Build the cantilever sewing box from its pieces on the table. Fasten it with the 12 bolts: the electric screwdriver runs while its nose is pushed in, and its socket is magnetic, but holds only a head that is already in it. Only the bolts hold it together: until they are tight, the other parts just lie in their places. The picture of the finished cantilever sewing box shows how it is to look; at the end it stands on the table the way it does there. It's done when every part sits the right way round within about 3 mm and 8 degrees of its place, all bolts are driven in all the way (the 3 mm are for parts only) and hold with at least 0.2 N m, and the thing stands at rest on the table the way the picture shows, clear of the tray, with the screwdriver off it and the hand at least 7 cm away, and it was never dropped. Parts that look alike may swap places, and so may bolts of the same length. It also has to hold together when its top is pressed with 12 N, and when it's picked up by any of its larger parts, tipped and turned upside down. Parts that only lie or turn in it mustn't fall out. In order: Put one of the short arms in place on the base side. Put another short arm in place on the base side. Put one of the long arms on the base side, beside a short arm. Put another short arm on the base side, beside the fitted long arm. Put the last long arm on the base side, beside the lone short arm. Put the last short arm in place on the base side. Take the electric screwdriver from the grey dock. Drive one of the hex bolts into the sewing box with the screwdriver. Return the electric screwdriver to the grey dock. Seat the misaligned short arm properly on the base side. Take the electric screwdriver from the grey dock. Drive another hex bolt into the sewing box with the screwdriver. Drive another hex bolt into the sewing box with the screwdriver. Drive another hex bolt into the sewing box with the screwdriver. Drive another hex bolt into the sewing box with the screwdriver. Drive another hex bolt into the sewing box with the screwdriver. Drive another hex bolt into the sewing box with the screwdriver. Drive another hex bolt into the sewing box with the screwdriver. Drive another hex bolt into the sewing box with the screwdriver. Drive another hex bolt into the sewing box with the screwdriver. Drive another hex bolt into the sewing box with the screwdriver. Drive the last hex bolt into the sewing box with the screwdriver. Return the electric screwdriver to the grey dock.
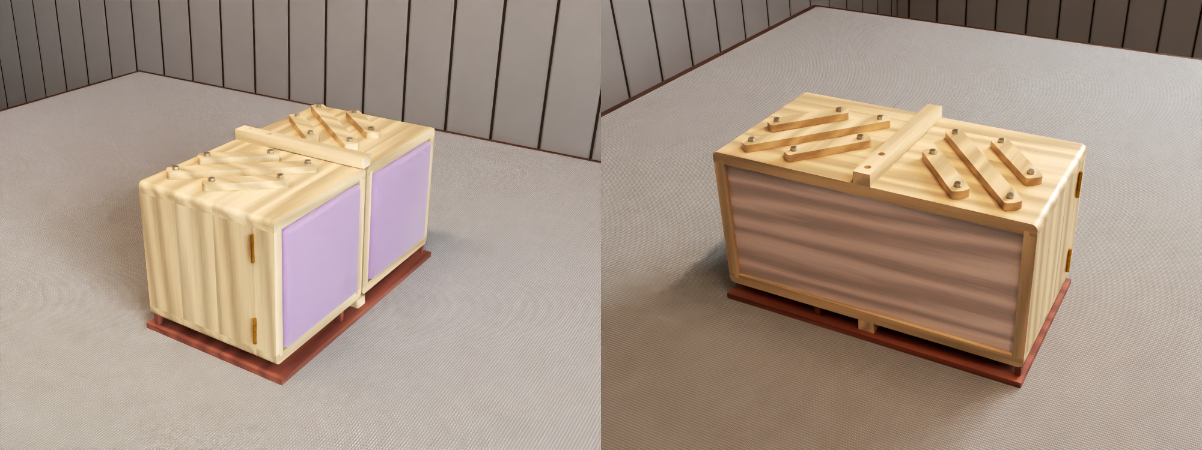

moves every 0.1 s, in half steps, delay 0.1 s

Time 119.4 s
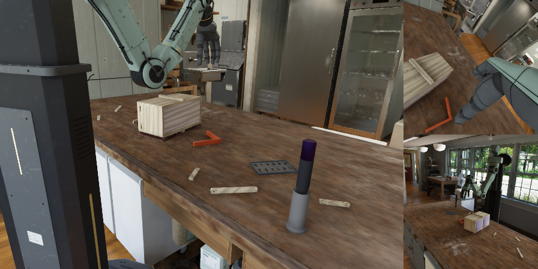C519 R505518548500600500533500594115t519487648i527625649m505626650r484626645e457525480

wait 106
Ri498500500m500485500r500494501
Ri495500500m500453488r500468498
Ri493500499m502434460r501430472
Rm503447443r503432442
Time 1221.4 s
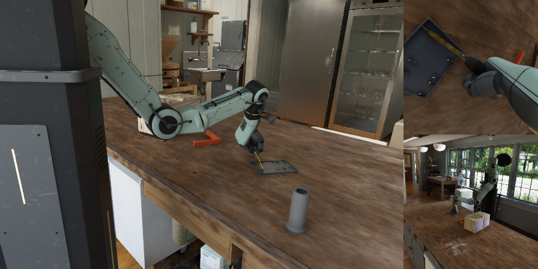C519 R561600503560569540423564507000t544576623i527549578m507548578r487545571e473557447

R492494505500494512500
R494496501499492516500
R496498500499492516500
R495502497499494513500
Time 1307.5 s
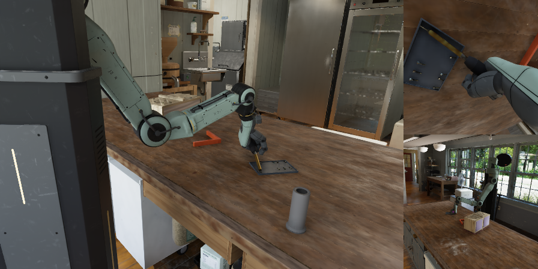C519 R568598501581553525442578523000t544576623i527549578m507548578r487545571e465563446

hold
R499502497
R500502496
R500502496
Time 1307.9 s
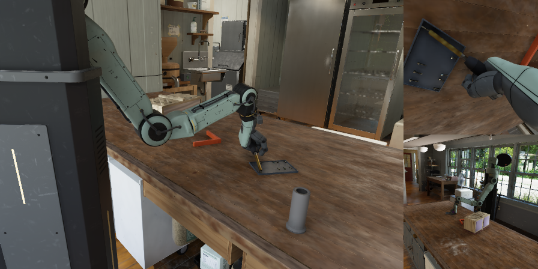C519 R568599500581554524442578522000t544576623i527549578m507548578r487545571e465563446

R500498500501500503500m500508494
R499496506501498503500
R496498507499496509500
R494500506500494514500
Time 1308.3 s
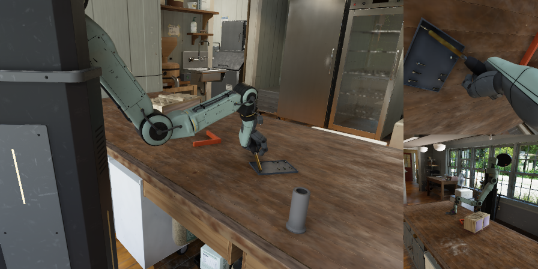C519 R568599501580555525440577522000t544576623i527549578m507548578r487545571e466562446

R496500502501492517500
R496500500499492516500
R498500496501496510500
Ri501507492
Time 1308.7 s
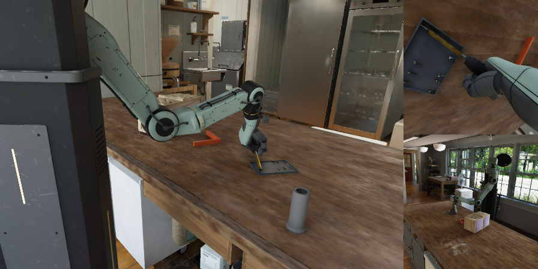C519 R567599501572563529431570519000t544576623i527549578m507548578r487545571e471559447

R498502496499500502500
R499502497
R499502497
Rr500504496
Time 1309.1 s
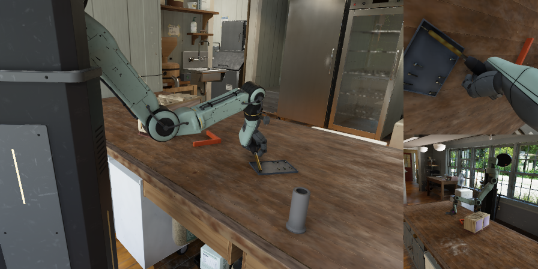C519 R566600501572563529431570519000t544576623i527549578m507548578r487545571e471559447

R499498497m501508494
R499496497
R499494497
R499492502m500508494
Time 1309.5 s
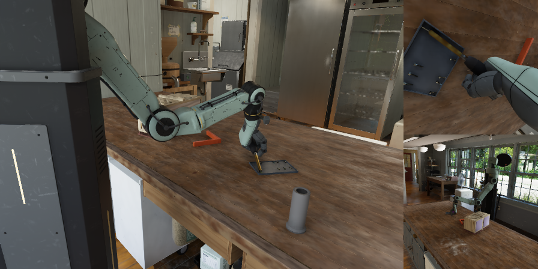C519 R566600501572564528431569519000t544576623i527549578m508548578r487545571e471559447

R498492503
R497492508
R499490509
R499488509
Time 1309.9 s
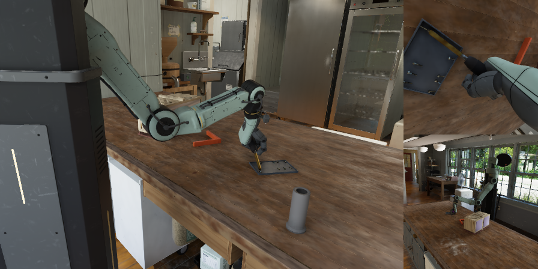C519 R566599502572563529431569519000t544576623i527549578m507548578r487545571e471559447

R497490508
R497492508m499508494
Rr500505497
hold
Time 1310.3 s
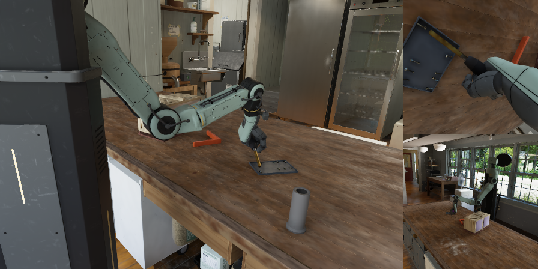C519 R566597504572563529431570519000t544576623i527549578m507548578r487545571e472558449

hold
hold
hold
Rr499504496
hold
hold
Rm500508494
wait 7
Rr500504495
hold
hold
hold
hold
hold
Rm501508494
Rr500505496
hold
Rm500508494
hold
hold
hold
hold
Rm499508494r499505496
hold
hold
hold
hold
hold
hold
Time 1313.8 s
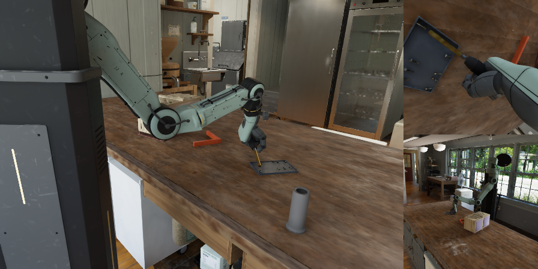C519 R566597504572563529431570519000t544576623i527549578m507548578r487545571e472558449

R498498499
R497500498500498504500
R495504497499496509500
R493508496500494512500
R493510496501494513500
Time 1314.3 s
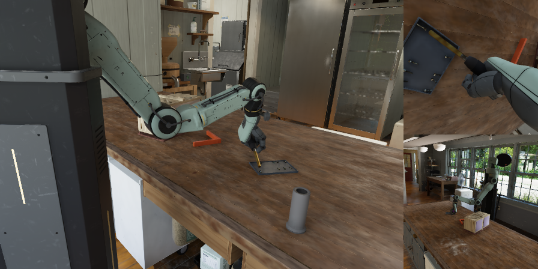C519 R565598503569566530428567518000t544576623i527549578m507548578r487545571e473558449

R493510496500496512500i501507493
R495506497500496507500m500508494
R498504499
R500504500499500502500
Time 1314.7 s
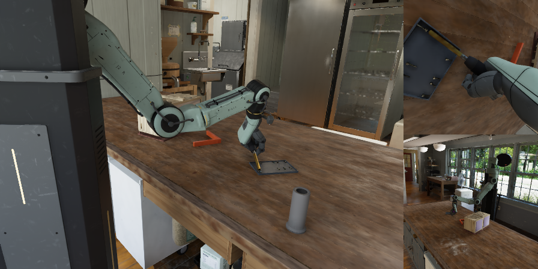C519 R564600503563570533423562516000t544576623i527549578m507548578r487545571e475556448

hold
hold
hold
hold
hold
Ri500507492
hold
hold
Ri501507492m501508494
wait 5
Rm500507493r500504495
hold
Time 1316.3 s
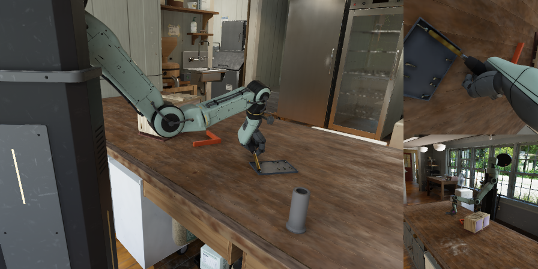C519 R564601503563570533423562516000t544576623i527549578m508548578r487545571e475556448

Rm499508494
R498500499
Rr500505496
R500500500
hold
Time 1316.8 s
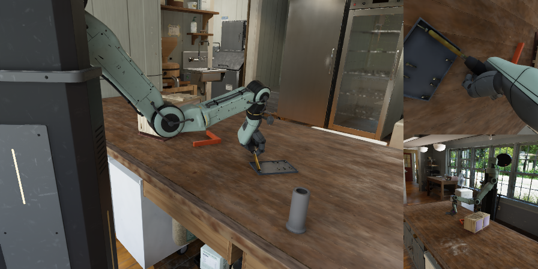C519 R564601503563570532423562516000t544576623i527549578m507548578r487545571e475556448

hold
hold
hold
hold
hold
hold
hold
hold
hold
Rr499504496
Ri501507492m500508494
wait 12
Rr500505496
Rm501508494
hold
hold
hold
Rm500508494
hold
hold
Rm499508494
hold
hold
R496498500502498501500
R487496499502492501500
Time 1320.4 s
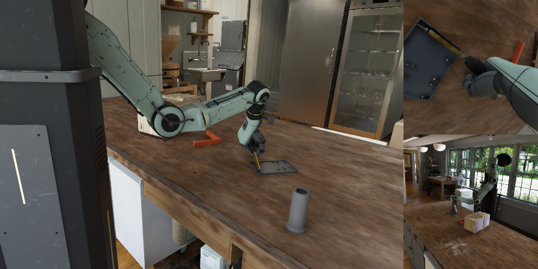C519 R564601503563570533423562516000t544576623i527549578m507548578r487545571e475556448

R479496499500484500500r500504495
R474496500500480500500
R473496502502482501500
R473498502502482501500
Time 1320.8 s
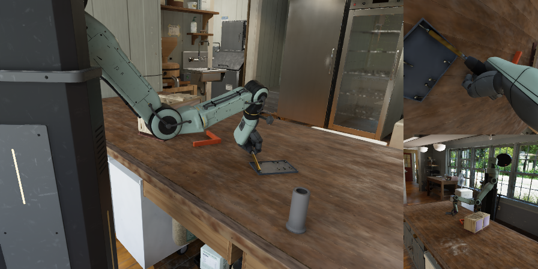C519 R559600503559570540422562507000t544576623i527549578m507548578r487545570e473558447

R477498500500482500500
R487498499
R497498498499498502500m500508494r499505496
R502498497
